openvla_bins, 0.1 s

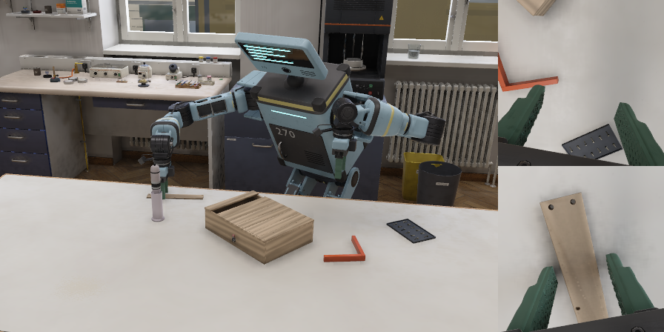R -340 108 2089, 0 93 37, 4 -37 93, 50. L 305 15 1748, -1 93 37, 32 -35 88, 70. Base. Camera 1643, 1 -93 -37

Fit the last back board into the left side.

128 130 128 128 128 128 115 128 128 128 128 128 128 163 128 128 128
